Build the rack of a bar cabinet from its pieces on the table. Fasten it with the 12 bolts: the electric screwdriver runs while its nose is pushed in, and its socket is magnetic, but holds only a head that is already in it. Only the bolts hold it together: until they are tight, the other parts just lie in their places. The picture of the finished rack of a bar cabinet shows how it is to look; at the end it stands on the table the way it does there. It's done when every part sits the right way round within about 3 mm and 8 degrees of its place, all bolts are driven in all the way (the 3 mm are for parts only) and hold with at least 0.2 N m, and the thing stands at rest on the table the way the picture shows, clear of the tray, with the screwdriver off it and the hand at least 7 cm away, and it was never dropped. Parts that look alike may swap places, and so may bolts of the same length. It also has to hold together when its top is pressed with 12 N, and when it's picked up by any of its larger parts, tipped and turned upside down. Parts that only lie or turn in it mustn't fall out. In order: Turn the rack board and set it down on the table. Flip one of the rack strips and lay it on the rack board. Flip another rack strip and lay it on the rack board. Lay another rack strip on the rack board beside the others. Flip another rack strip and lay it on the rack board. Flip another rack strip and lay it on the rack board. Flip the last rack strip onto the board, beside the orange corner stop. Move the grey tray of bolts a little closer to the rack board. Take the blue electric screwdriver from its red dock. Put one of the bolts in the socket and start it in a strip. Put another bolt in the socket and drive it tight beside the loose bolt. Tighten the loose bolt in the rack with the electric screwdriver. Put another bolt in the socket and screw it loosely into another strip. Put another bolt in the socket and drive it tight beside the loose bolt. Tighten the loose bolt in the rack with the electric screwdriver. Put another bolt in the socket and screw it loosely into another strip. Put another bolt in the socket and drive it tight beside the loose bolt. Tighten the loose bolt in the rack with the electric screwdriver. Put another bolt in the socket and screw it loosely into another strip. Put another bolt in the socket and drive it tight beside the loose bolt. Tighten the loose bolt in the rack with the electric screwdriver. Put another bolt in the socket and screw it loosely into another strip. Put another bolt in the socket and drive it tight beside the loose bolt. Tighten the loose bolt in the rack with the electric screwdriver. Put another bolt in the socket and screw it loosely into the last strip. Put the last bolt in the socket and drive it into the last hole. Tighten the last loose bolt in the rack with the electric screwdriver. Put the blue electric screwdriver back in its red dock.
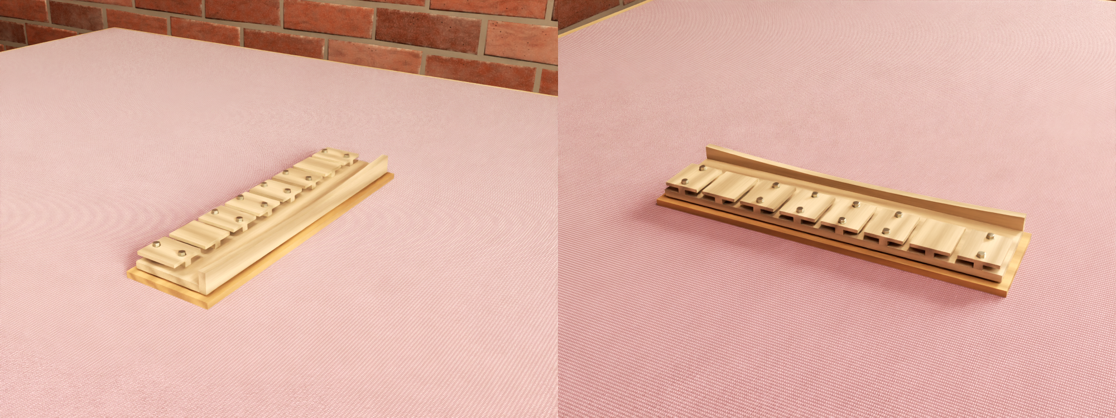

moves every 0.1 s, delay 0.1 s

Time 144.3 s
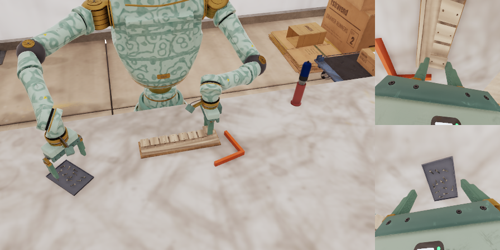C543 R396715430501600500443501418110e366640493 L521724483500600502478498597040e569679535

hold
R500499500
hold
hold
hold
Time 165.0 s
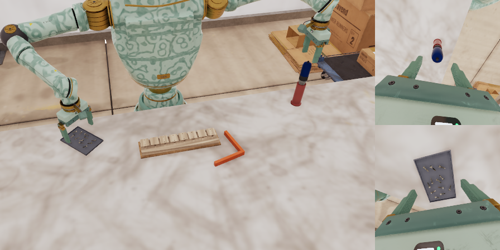C543 R393721477499600499445499417110e341640520 L625672537499600501478499597072e602624605

R500499500
hold
hold
R500497500 L500497500e500495500
R500490500 L500490500e498481501
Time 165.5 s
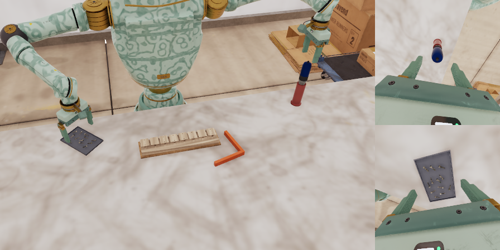C543 R393720477499600499445499417110e341640520 L625672537499600501478499597072e602624605

R500483500 L500482501e497468502
R500478501e499494508 L499477502e497464501
R500478501 L499477501e497464501
R498485502e500499508 L500484500e498470499
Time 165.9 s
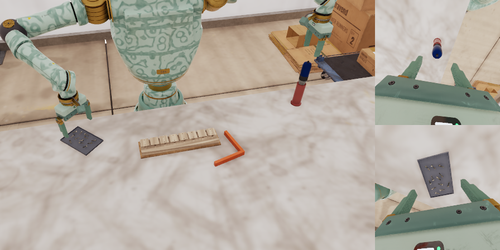C543 R393712477499600499445499417110e341636521 L625664537499600501478499597072e601613606

R500491499 L501492498e498477498
R500499500e500505502
hold
hold
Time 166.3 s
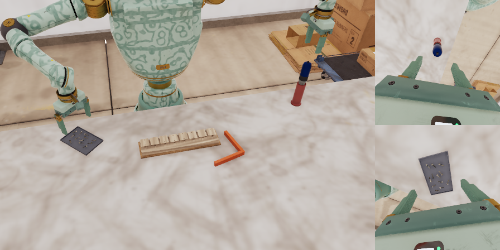C543 R393710477499600500445499417110e341636523 L625661537499600501477499597072e601604605

hold
L499499501
hold
hold
hold
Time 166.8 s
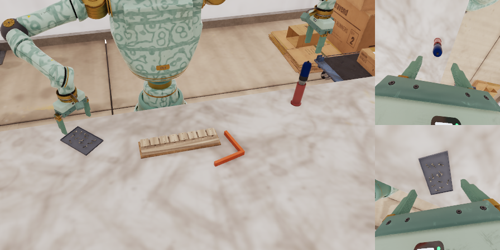C543 R393710477499600499445499417110e341636524 L625661537499600501478499597072e600604605

hold
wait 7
R500500500500496500460 L500501501
R499501499500487500460 L500505501
R498502498500475500460 L500510501
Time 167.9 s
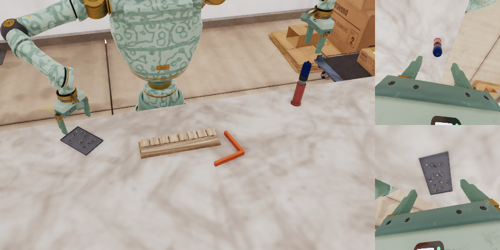C543 R393710477499600499447499416108e341636523 L625661537499600501478499597072e600604605

R498503497500464500460 L500516500
R498503497500457500460 L499518499500500501500
R497503497500454500474 L499517499
R497504497500454500500 L500512500
